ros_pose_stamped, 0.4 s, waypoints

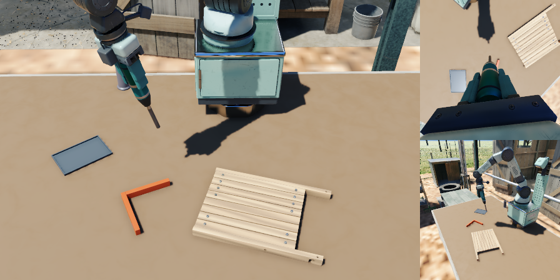R 326 -261 309, -9 24 -97, 66 74 13, 37. Camera 1209 -91 915, -74 0 -67, 1 100 0
pose: {position: {x: 0.3259, y: -0.2612, z: 0.3094}, orientation: {x: -0.345, y: -0.930, z: -0.099, w: 0.083}}
gripper: {position: 0.0369}

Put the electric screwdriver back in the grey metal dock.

pose: {position: {x: 0.1972, y: -0.3422, z: 0.3137}, orientation: {x: -0.348, y: -0.935, z: -0.055, w: 0.050}}
gripper: {position: 0.0000}
